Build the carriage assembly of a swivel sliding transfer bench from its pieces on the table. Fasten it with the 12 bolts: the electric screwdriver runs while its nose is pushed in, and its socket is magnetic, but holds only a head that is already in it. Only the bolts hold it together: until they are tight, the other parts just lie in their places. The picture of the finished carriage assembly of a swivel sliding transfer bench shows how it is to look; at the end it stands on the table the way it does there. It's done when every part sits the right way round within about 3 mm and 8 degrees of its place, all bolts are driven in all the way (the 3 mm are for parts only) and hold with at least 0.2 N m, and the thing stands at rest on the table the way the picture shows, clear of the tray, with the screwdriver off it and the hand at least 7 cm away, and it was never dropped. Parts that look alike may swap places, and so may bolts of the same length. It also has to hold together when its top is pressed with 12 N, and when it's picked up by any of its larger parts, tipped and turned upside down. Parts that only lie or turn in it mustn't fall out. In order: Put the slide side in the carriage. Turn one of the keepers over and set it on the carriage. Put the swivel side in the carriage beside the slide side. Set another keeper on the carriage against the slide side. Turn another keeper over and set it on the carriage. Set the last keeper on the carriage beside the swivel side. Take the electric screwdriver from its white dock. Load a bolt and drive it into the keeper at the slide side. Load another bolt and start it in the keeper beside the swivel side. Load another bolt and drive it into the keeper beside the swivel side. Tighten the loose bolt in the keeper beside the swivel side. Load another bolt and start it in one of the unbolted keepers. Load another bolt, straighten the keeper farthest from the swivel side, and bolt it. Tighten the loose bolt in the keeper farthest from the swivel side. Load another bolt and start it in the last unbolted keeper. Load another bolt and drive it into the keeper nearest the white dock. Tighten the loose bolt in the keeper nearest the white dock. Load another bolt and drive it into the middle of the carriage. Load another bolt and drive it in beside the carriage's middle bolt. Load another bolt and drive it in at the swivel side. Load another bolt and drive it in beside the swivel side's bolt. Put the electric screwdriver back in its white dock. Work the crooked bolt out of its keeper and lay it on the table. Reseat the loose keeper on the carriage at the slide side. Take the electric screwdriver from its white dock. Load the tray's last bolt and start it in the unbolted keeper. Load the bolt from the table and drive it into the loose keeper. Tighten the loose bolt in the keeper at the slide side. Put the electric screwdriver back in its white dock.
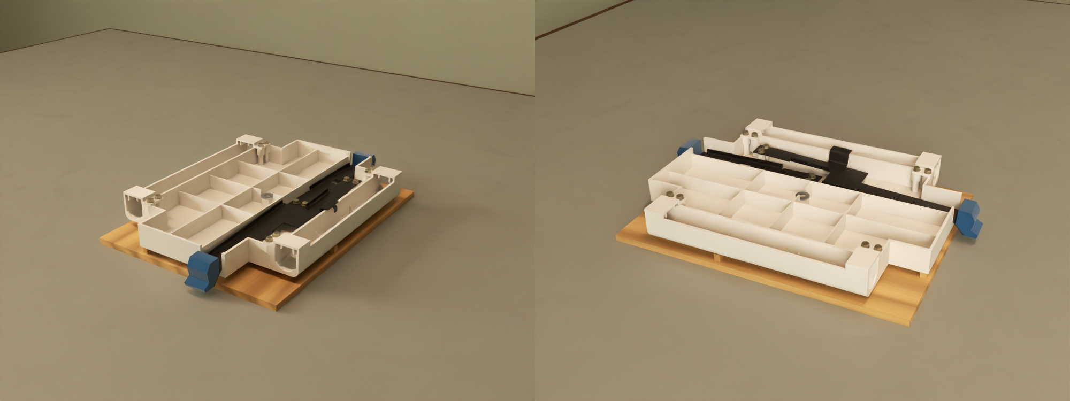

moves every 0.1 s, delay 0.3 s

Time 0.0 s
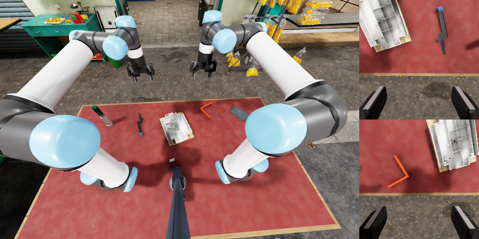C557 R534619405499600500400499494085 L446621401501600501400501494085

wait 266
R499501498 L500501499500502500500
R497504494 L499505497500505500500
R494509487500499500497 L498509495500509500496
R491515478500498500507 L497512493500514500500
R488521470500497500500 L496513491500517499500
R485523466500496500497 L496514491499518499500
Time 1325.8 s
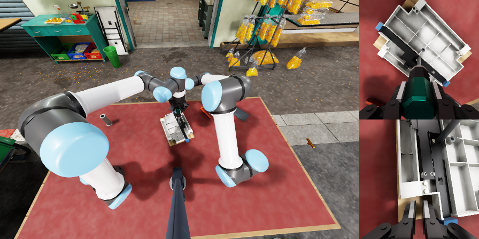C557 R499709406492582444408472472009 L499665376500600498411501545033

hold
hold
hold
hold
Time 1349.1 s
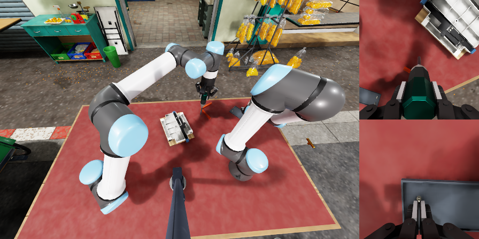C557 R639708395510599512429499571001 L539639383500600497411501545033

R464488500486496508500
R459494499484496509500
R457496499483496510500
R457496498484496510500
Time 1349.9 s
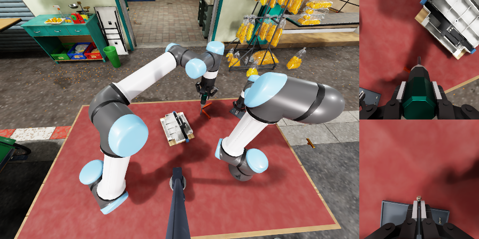C557 R610695395491597476422508563001 L539639383500600498411501545033

R457497500484497512500
R458497499484497512500
R459497499485497512500
R458497499485497512500
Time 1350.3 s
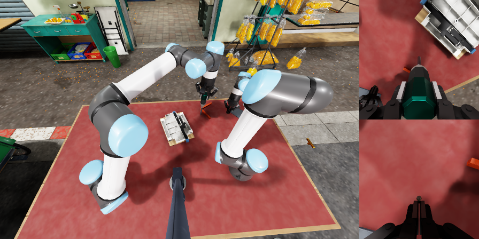C557 R592694395478586454418510556001 L539639383500600498411501545033

R457497499485498512500
R458497499485498512500
R457498500484498512500
R458498501485499512500
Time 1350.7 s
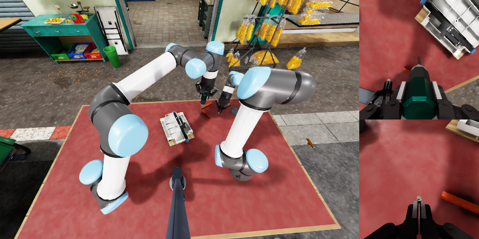C557 R576692395469572438414508551001 L539639383500600498411501545033

R458498500485499512500
R458497497486499512500
R464498490489499510500
R474499481493500506500
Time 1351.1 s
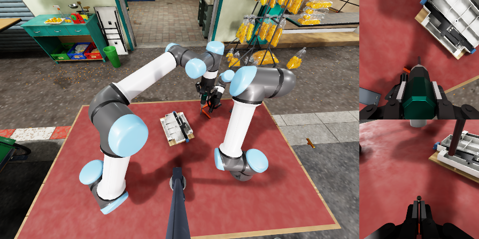C557 R557691395461551423412503547001 L539639383500600498411501545033

R482501478
R488501481499500501500
R494500488
hold
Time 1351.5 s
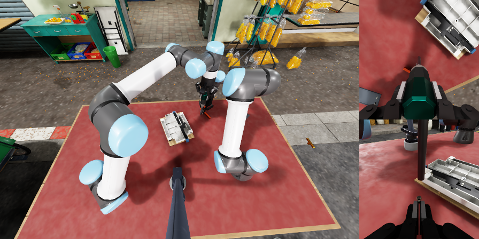C557 R543690389458535417411500545001 L539639383500600497411501545033

hold
R500500500
hold
hold
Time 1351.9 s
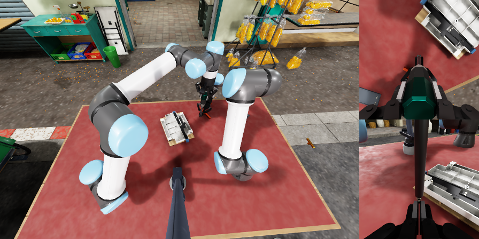C557 R541690385458535416411499545001 L539639383500600497411501545033

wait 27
L500501499
L499502498
L499501498
L499500499
hold
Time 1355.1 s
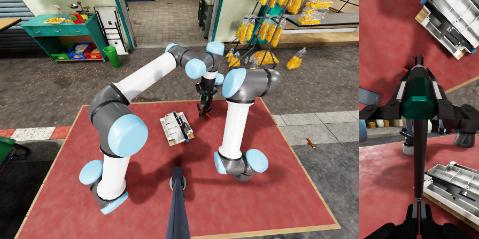C557 R541690385458535416411499545001 L539640382500600497411501545033

hold
L500500500
hold
hold
L500500500
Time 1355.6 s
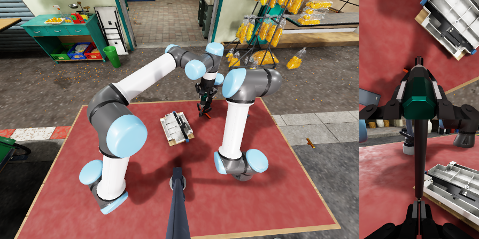C557 R541690385458535416411499545001 L539640382500600498411501545033

hold
hold
L500500500
hold
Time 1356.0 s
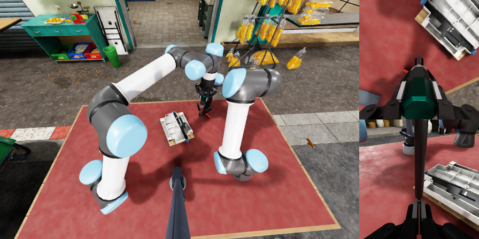C557 R541690385458535416411499545001 L539641382500600497411501545033

hold
L500500500
L500500500500494500500
L500500500500486500500
L500499500500482500500
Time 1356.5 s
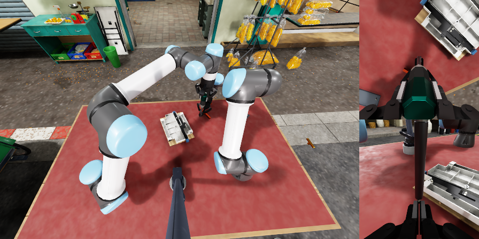C557 R541690385458535416411499545001 L539641382500600497411501545033

L500499500500482500500
L500500500500482500500
L500500500500482500500
L500500500500482500500
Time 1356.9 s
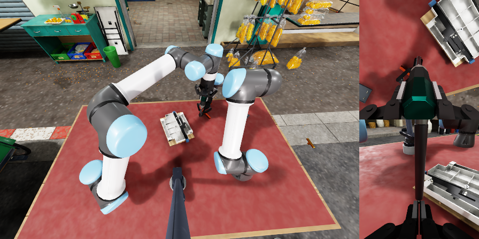C557 R541690385458535416411499545001 L539641382501600497402501522033

L500500500500483499500
L500500500500494499500
L500500500500508500500
L501500500500517500500
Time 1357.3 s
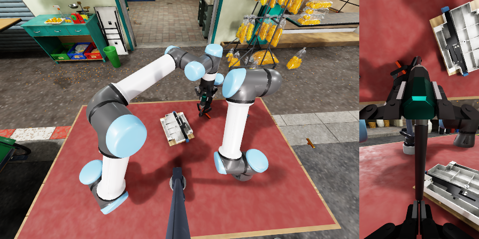C557 R541690385458535416411499545002 L539642382501600497400501495033

L500500500500519500500
L500501500500518500500
L500500500500518499500
L500500500500518500500
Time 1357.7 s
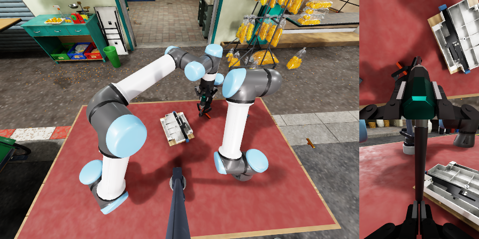C557 R541690385458535417411499545002 L539642382501600497402501518033

L500500500500519500500
L500501500500519500500
L500501500500518500500
L500500500500518500500
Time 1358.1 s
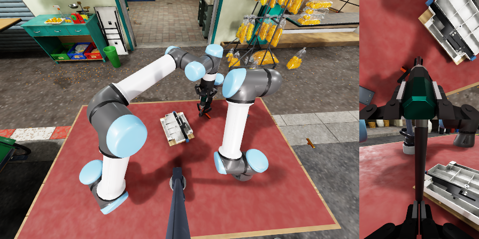C557 R541690385458535417411499545001 L539642382500600497409501542033

L500500500500518500500
L500500500500518500500
L500500500500518500500
L500500500500518500500
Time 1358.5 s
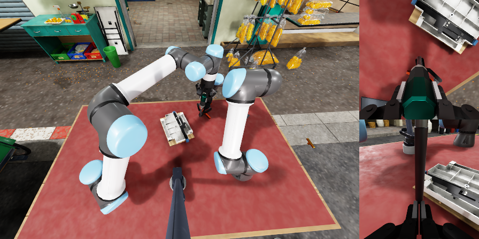C557 R541690385458535417411499545001 L539642382500600498424501565033

L500499500500517500500
L500499500500512500500
hold
hold
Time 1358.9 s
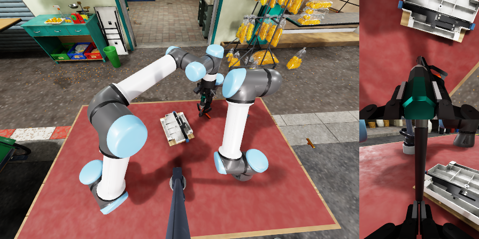C557 R541690385458535417411499545001 L539642382499600498445501583033

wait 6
L500499500
R500500500500500500514 L500498500
R500500500500500500506
hold
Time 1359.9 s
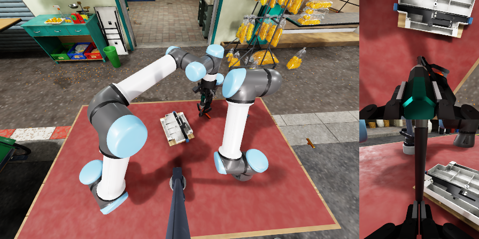C557 R541690385458535416411499545001 L539642382499600498448501585033

hold
L500497499
L499493498
R501500501 L497489495
